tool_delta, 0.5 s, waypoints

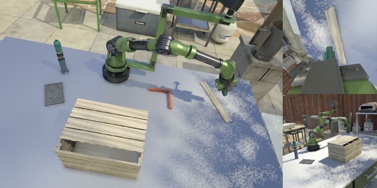R 553 724 644, 40 91 8, -90 41 -14, 0. Camera 840, 9 77 63, 99 -12 0

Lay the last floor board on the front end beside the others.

R464483562503496487501
